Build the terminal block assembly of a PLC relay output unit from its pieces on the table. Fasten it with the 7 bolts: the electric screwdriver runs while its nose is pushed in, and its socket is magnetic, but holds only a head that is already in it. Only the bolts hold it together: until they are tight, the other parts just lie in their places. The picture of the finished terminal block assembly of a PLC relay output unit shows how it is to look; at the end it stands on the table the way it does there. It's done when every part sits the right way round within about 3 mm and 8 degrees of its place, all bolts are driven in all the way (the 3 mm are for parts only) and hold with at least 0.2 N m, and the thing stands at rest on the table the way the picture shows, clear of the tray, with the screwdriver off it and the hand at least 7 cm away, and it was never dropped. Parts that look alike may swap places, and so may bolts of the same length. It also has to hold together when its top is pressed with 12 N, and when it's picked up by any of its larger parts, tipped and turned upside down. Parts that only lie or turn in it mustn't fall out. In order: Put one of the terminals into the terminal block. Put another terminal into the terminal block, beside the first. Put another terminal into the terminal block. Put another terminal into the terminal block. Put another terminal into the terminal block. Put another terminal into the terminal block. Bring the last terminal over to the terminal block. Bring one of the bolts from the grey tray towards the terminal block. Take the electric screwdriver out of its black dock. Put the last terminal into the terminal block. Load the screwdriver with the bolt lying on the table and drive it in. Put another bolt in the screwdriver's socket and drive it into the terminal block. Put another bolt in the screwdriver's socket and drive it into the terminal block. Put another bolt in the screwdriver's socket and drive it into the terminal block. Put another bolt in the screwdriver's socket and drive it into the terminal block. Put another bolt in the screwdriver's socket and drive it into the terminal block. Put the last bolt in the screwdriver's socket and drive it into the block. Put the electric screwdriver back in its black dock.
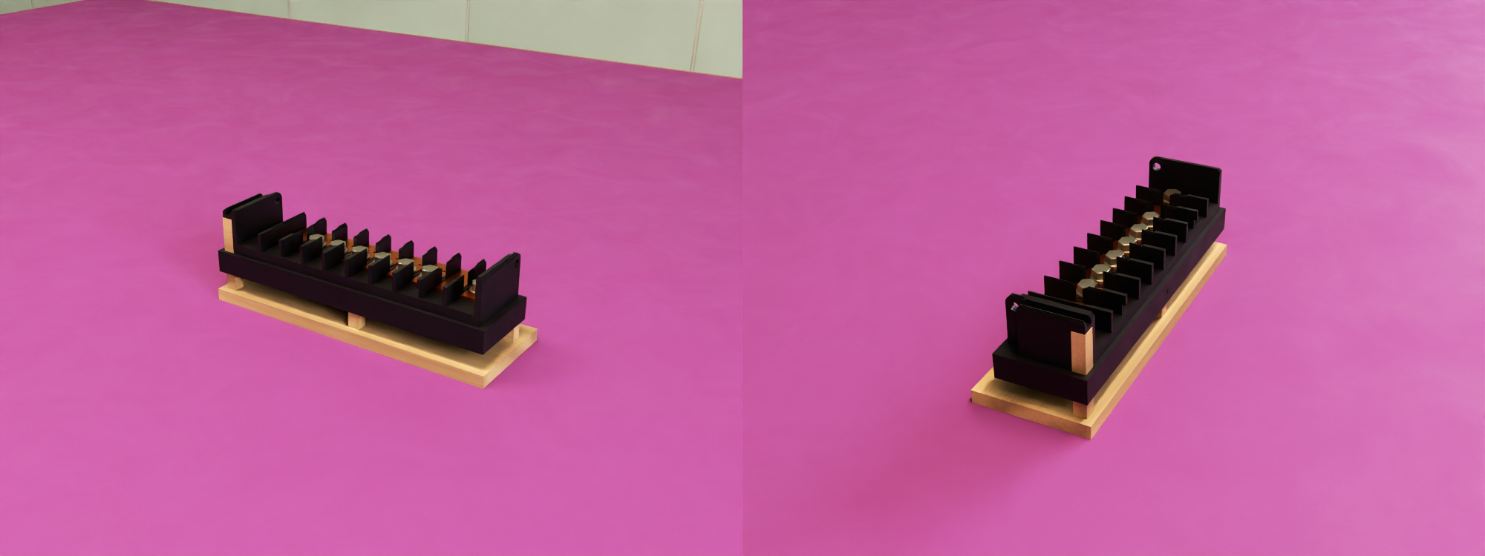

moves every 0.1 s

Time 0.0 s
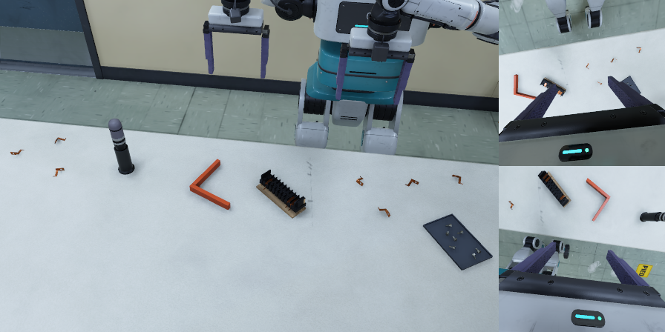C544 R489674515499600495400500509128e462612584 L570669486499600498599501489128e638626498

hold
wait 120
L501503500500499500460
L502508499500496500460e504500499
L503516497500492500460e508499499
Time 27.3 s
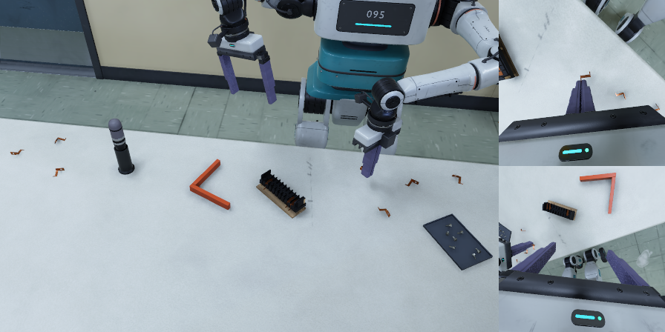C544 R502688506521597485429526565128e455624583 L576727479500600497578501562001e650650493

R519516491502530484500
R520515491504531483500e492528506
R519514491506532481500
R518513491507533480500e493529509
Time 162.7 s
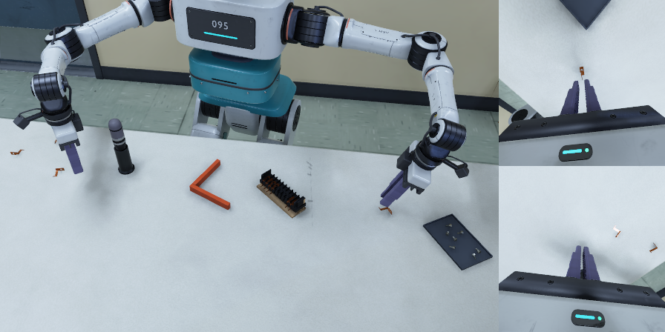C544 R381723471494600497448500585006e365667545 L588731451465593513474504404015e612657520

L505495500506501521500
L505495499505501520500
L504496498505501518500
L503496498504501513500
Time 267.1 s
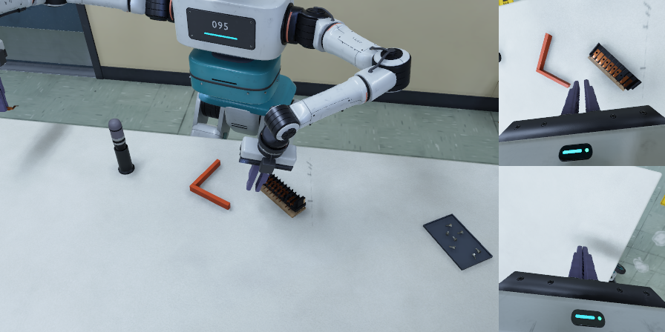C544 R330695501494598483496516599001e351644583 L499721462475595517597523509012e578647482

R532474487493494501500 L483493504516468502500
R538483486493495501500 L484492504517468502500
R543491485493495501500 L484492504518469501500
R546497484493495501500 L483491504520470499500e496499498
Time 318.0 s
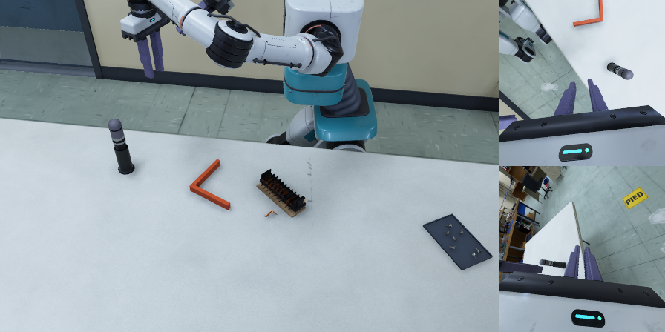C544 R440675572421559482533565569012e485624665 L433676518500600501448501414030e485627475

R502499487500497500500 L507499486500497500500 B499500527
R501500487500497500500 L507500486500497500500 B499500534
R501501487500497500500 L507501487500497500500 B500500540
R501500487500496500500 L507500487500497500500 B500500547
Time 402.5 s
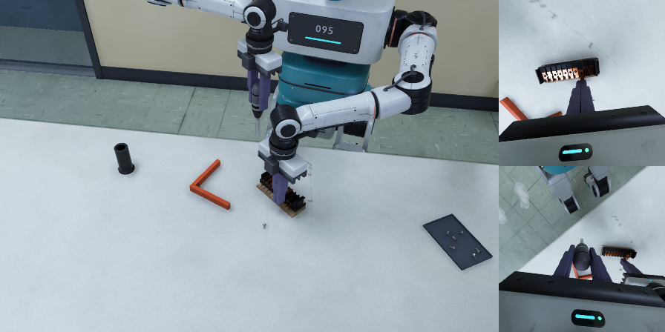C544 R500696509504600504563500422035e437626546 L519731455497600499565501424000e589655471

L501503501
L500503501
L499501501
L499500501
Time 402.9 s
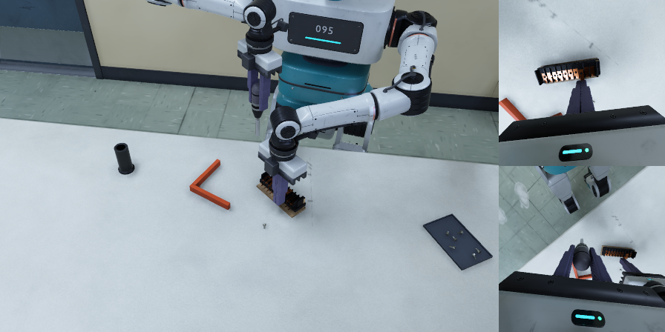C544 R500696509504600504563500422035e437626546 L519733456497600499565501424000e589656471

L499500499
L500501499
L500502500
L500503500
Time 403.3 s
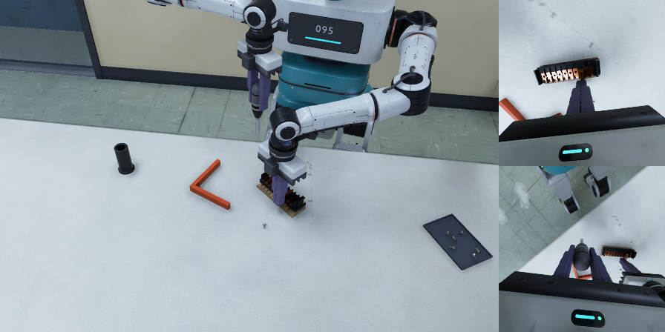C544 R500696509504600504563500422035e437626546 L519733456497600499565501424000e589656471

L500504501
L500505501
L500506500
L500505500
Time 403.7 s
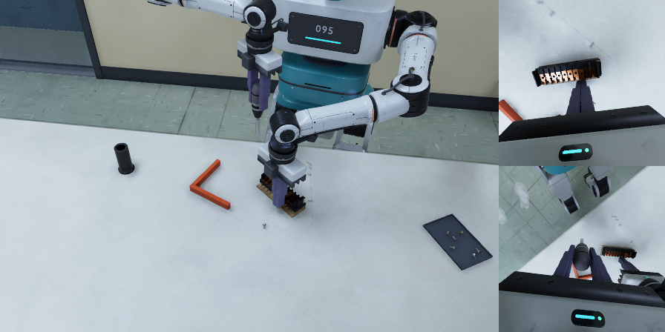C544 R500696509504600504563500422035e437626546 L519735456497600499565501424000e589657471

L500502501
hold
L500500499
L501501499
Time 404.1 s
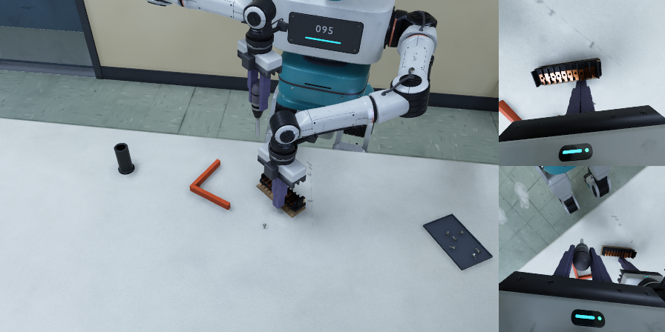C544 R500696509504600504563500422035e437626546 L519736456497600499565501424000e589658471

L501502500
L500502500
L500502501
L500502501
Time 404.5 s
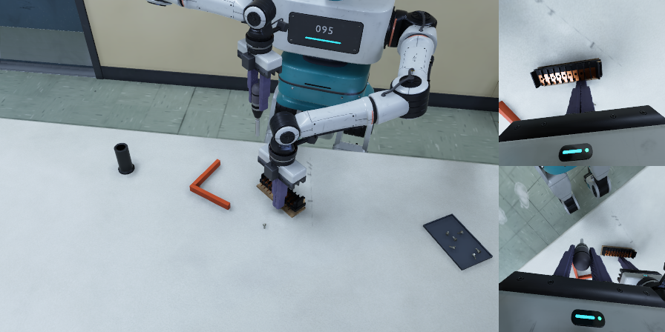C544 R500696509504600504563500422035e437626546 L519737456497600499565501424000e589658471

hold
hold
hold
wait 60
L500500500500499500514
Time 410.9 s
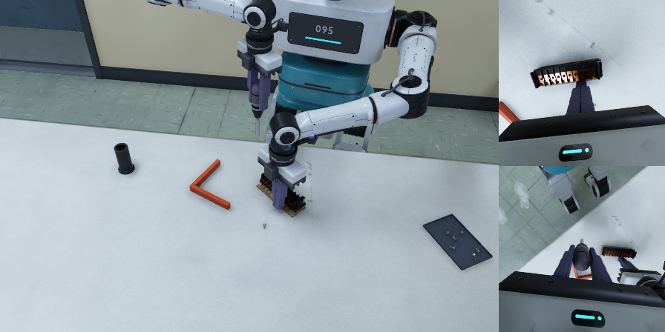C544 R500696509504600504563500422035e437626546 L519737456497600499566501425000e589658471

L500500500500499500508
hold
hold
hold
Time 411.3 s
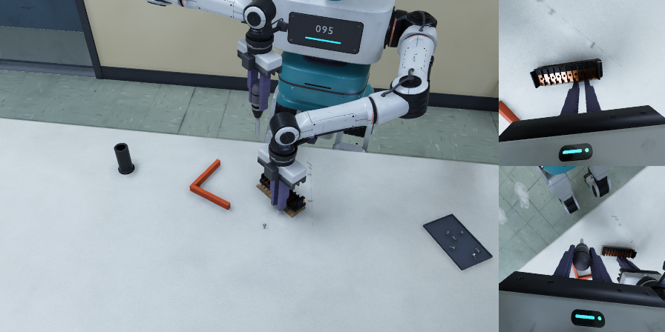C544 R500696509504600504563500422035e437626546 L519737456497600499566501425009e589658471

L500499500
L500498500
L497494498
L495488495
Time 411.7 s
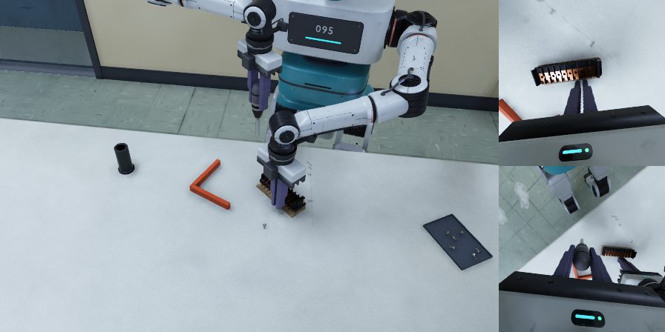C544 R500696509504600504563500422035e437626546 L518735455497600499566501425006e588658471

L493484491498496500500
L491484486496490501503
L489488481494484503500
L489492476491478505500
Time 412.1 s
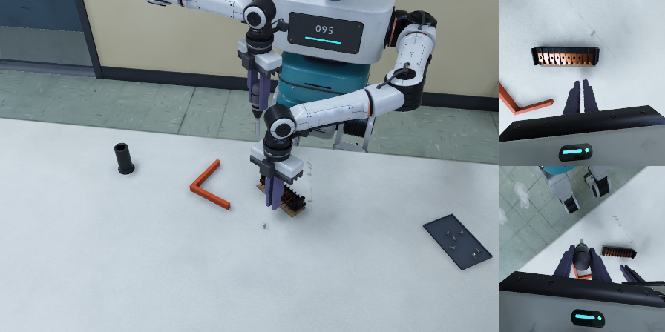C544 R500696509504600504563500422035e437626546 L514729449496599491579498439009e585655473

L489497475490476507500
L489501477490477508500
L492502482492482506500
L494500488495488504500
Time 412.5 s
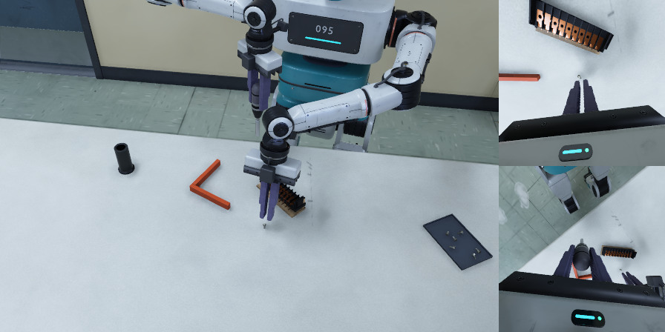C544 R500696509504600504563500422035e437626546 L509730441491597476594500466009e584654473

L496499494497493503500
L499500498
hold
hold
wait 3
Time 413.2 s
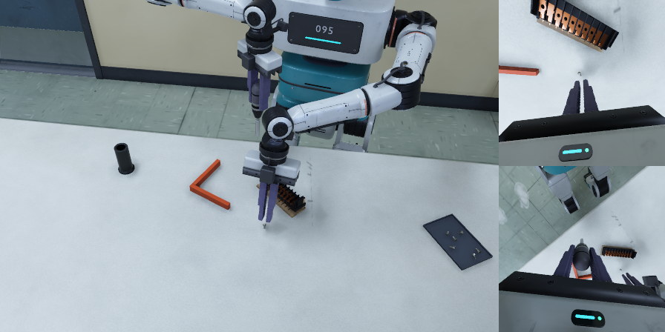C544 R500696509504600504563500422035e437626546 L508730440490596474595501470009e583654473

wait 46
L499501499500498500500
L499503498500496500500
L500508499500493500500
L501512500500490500500
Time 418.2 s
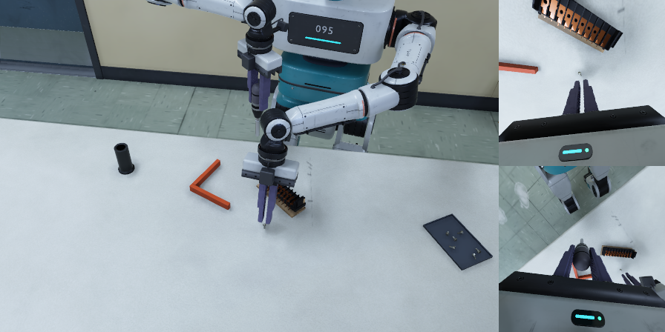C544 R500696509504600504563500422035e437626546 L508731439492596473597501476009e582655474

L500513500500490500500
L499513499500492500500
L499511499
L500510499500499500500
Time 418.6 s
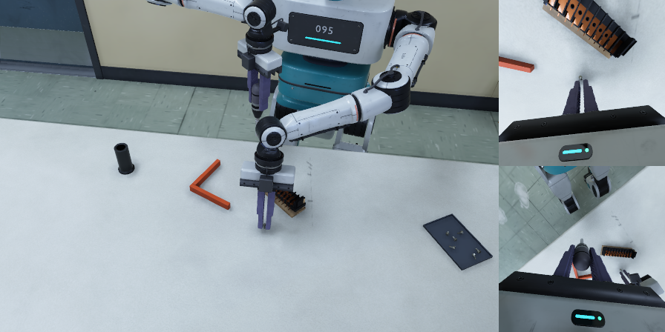C544 R500696509504600504563500422035e437626546 L508737439495596473599501488009e579658475

L500507499
L499505499
L499503499
L500502499
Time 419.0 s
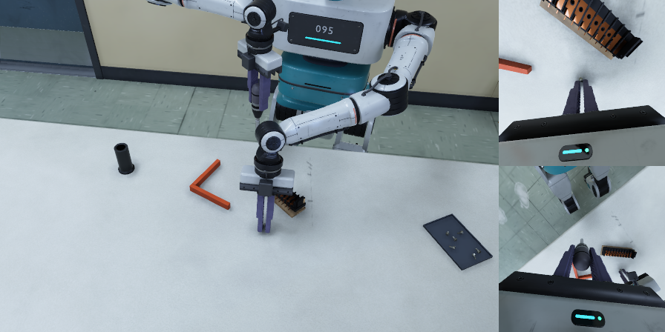C544 R500696509504600504563500422035e437626546 L507740439495596473599501488009e578660475

hold
hold
L500500500500500500492
hold
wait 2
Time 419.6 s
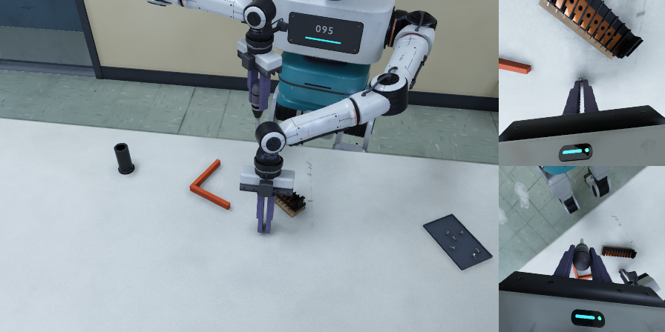C544 R500696509504600504563500422035e437626546 L507740439495596473599501488006e578660475

hold
hold
hold
hold
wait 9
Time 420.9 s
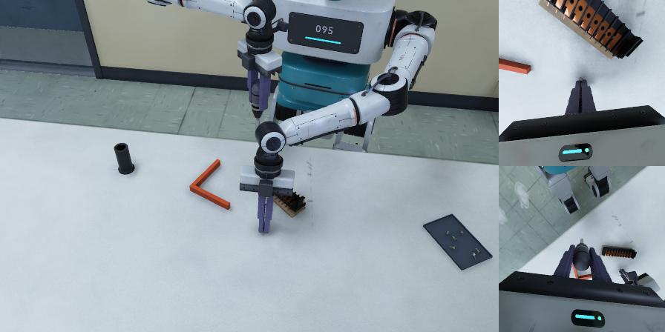C544 R500696509504600504563500422035e437626546 L507740439495596473599501488003e578660476

hold
hold
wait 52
L500497501
L500492502
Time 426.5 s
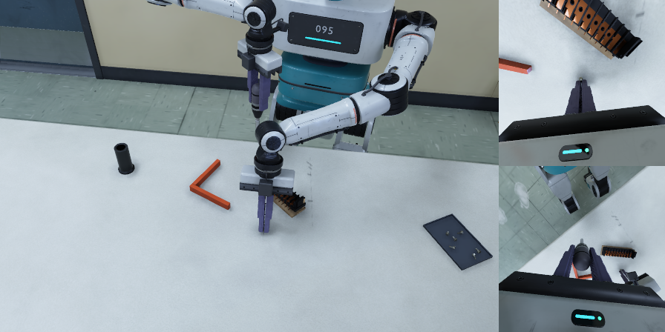C544 R500696509504600504563500422035e437626546 L507739439495596473599501488003e578659475

L500484503500499501500
R500499499 L501479503502497502500
R500498493 L503478503505495505500
R501497485 L504482503509492509500
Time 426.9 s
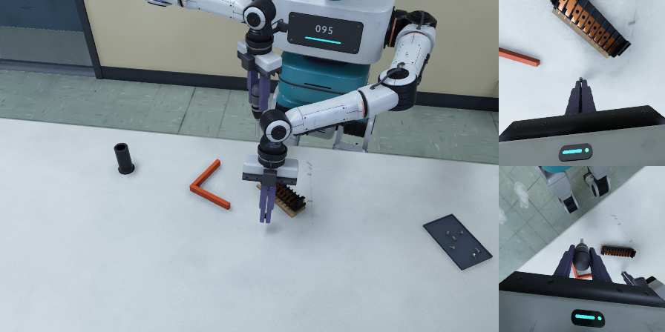C544 R500696507504600504563500422035e438626546 L508730441491597477600508494003e582655474

R503496474 L504489503513488513500
R504495464 L505496503517485515500
R504493454 L506499503519484515500
R505491448 L505499502521483515500
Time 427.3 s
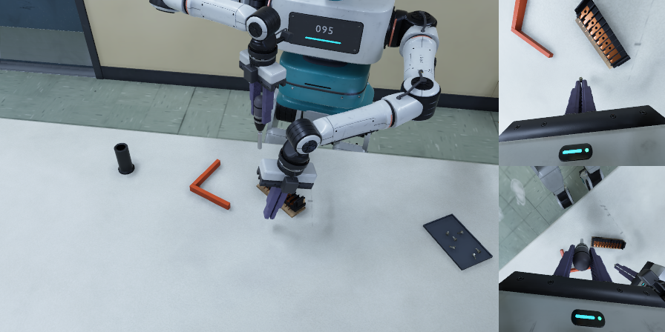C544 R502693490504600504563501422035e444626537 L509727442472596499594528521003e594659470

R504491446 L505499502522483514500
R502492446 L506499501522484512500
R502491447 L506498501523485511500
R503492449 L506497502525485511500
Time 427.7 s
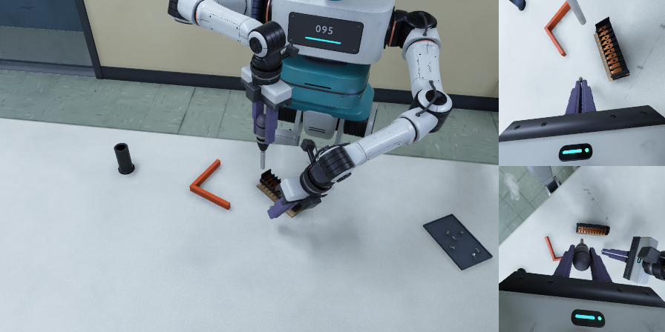C544 R503690466504600505563501422035e457627525 L511725443452585522578530554003e602667469

R504494453 L506496502526486510500
R505496458 L506496502526487508500
R503498467 L505497503526489507500
R502500477 L503497504524490506500
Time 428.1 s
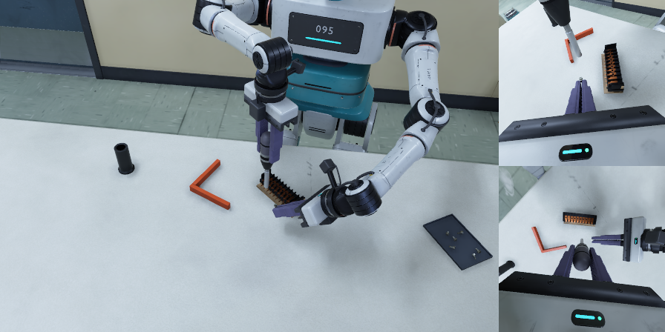C544 R505689450504600504563501422035e473629515 L513722443436565542563512577003e603674470

R501504487 L499497507521492505500
R500506494 L495498509516495503500
R500505498 L490499510509497501500
R500504500 L487499510504499501500
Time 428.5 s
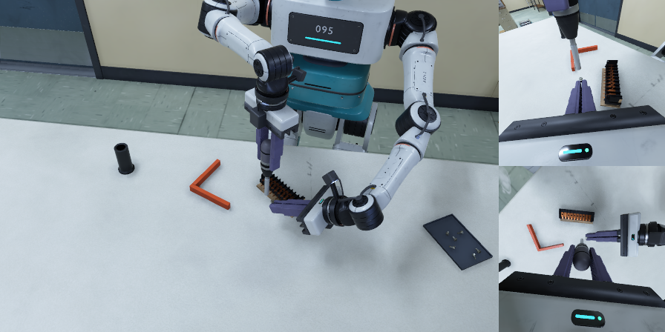C544 R505691447504600504563500422035e476631514 L510721446431553549557498582003e599678472

R500502500 L489500509
R500501500 L492500506
L496500503
L499499500
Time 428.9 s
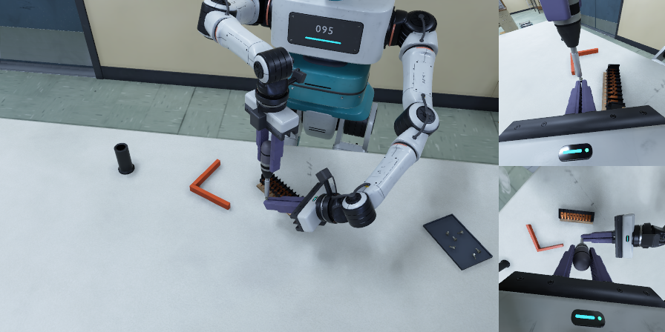C544 R505692447504600504563500422035e476632513 L507721448430552549557498582003e599679472

L500499500
hold
L500500500
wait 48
R500500501
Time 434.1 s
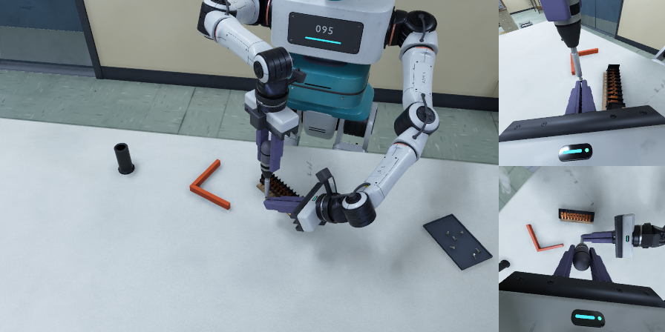C544 R505692447504600504563500422035e476632514 L507721448430552549557498582003e599679472

R500502502
R500503501
R500504501
R500504501
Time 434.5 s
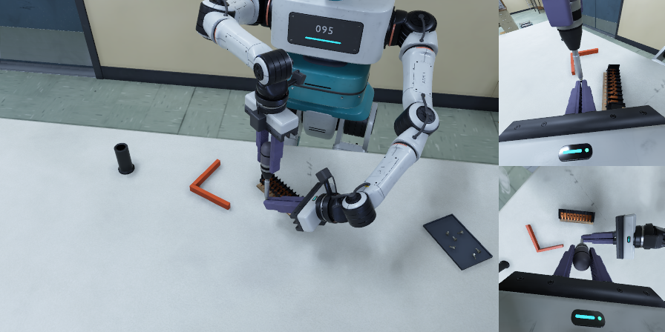C544 R505694447504600504563500422035e475632514 L507721448430552549557498582003e599679472

R499503500500498500500
R499501500500489500500
R500501501500479500500
R500500501500473500500
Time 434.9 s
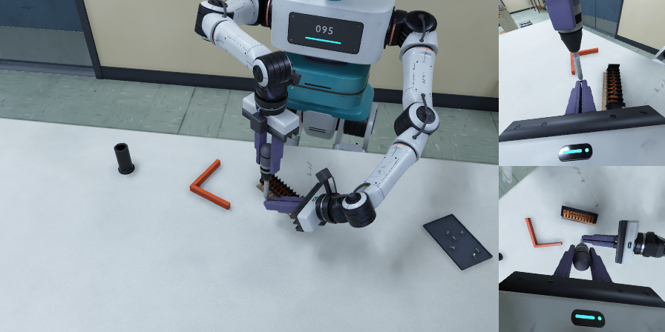C544 R505695447503600504575500434035e474633514 L507721448431552549557498582003e599679472

R500500500500471500500
R500500500500470500500
R501500501500470500500
R500500501500470500500
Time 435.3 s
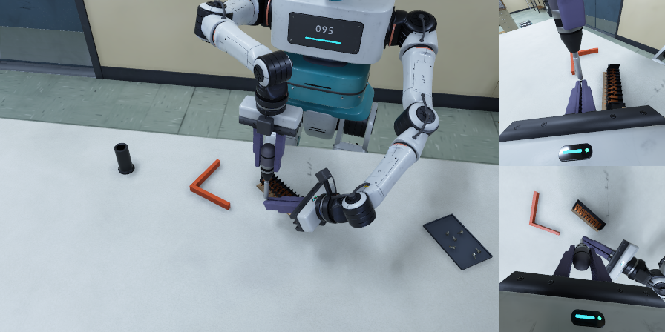C544 R505695446501600505597501474035e474634514 L507721448430552549557498582003e599679472

R500500500500470499500
R499500500500470500500
R500499500500470500500
R500499500500470500500
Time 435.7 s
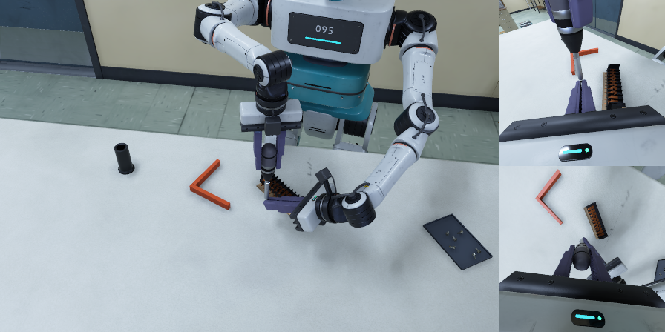C544 R505695446499600505598500521035e473635513 L507721448430552549557498582002e599679472

R500499500500470500500
R499500500500470500500
R499500500500470499500
R499500500500470499500
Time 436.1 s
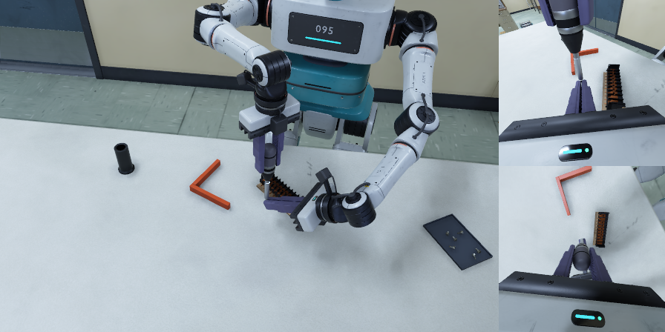C544 R506695445497600504581500558035e472636513 L507721448430552549557498582002e599679472

R500500500500469500500
R500499499500469500500
R500498499500470500500
R500498499500470500500
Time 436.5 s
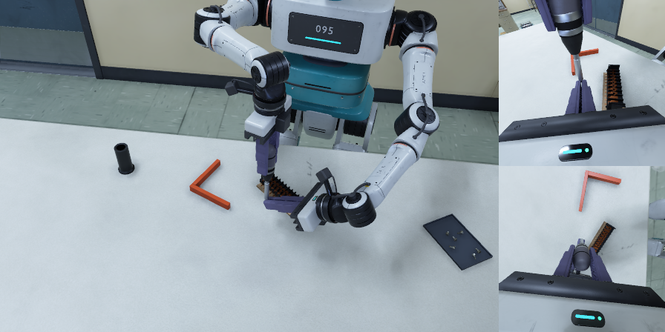C544 R506695445496600502541500591035e473637513 L507720448430552549557498582003e599679472

R500498500499471500500
R500498500499475500500
R500498500500482500500
R500498500500493500500
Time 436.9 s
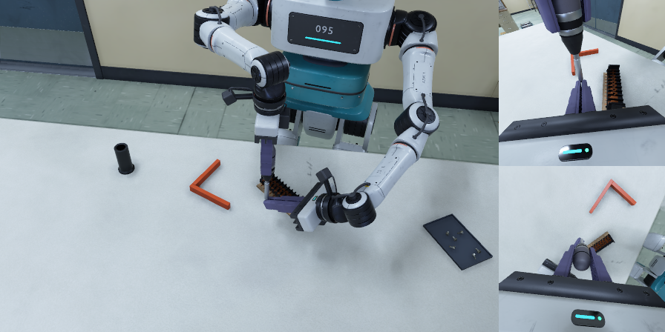C544 R507695445495600500505500600035e473638513 L507720448430552549557498582003e599679472

R501499500500504500500
R500499501500511500500
R500499501500512500500
R500498500500508500500
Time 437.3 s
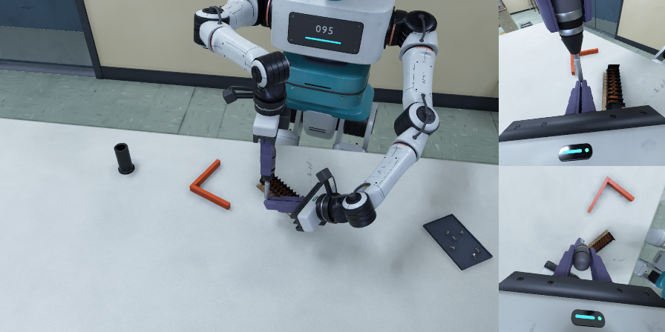C544 R507695445495600501516500599035e472637513 L507721448430552549557498582002e599679472

hold
hold
hold
hold
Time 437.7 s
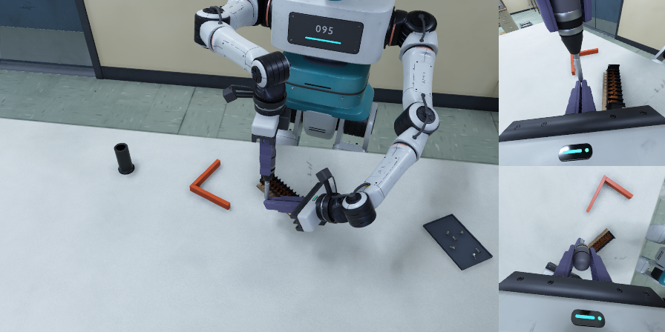C544 R507695445495600501519500598035e473637513 L507721448430552549557498582003e599679472

hold
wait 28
R500499501500507500500e499496502
R500499501500516500500
R501498500500523500500
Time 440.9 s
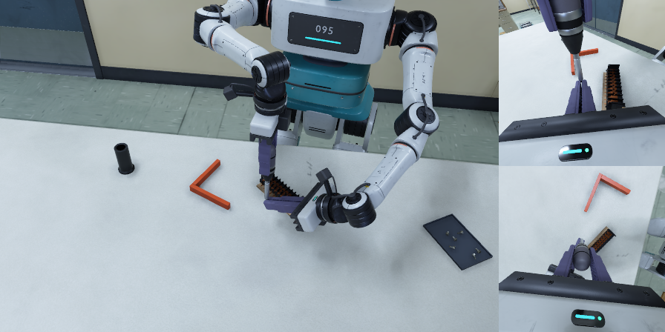C544 R507695445495600501526500596035e472636513 L507721448430552549557498582003e599679472

R501498500500528500500
R501498500500530500500
R500498501500529500500
R499499501500529500500
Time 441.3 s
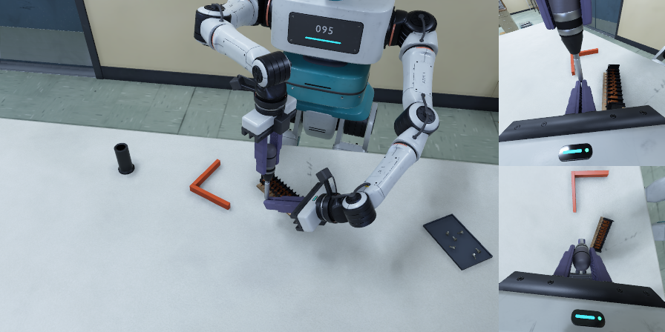C544 R506695445496600504568500573035e473636513 L507721448430552549557498582003e599679472

R499499501500530500500
R499499500500525500500
R500499500500518501500
hold
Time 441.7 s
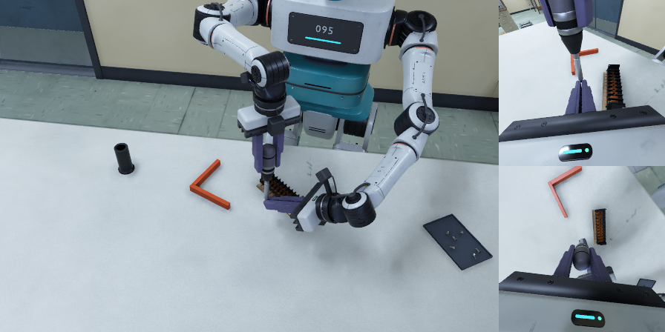C544 R505695445498600505590500543035e473635513 L507721448430552549557498582003e599679472

R500499501500498501500
R500499500500491500500
R500499500500488500500
R500499500500490500500
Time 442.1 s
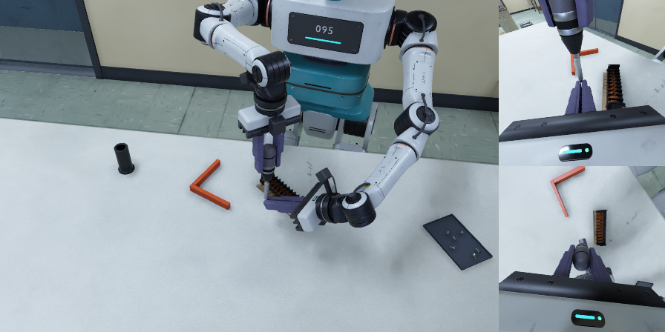C544 R506695445497600504586500552035e473635513 L507721448430552549557498582003e599679472

hold
hold
hold
hold
R500499500
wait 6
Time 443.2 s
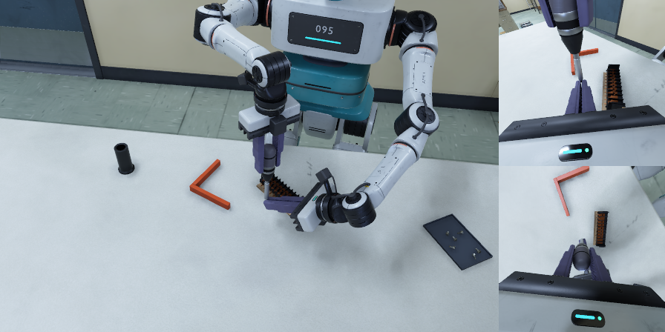C544 R506695445497600504584500555035e473636513 L507721448430552549557498582003e599679472

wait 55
L500500500500500500540
L500500500500500500540
L500500500500500500540
L500500500500500500540
L500500500500500500540
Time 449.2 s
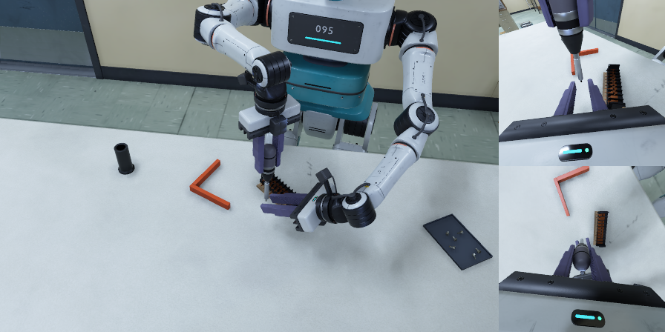C544 R506695445497600504584500555035e473635513 L507721448430552549557498582041e598679472

L500500501500500500523
hold
hold
hold
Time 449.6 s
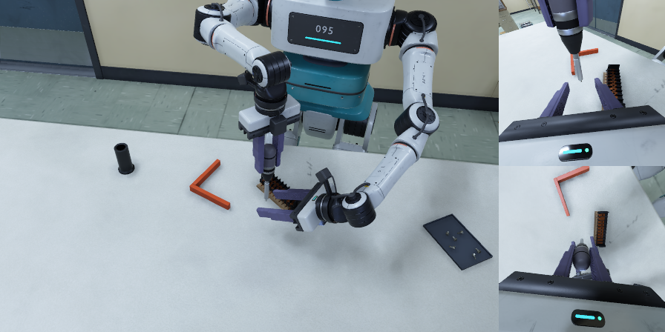C544 R506695445497600504584500555035e473635513 L507721449430552549557498582064e599679472

hold
L501500499
L504501497
L507501497
R501499501 L513500499499502499500
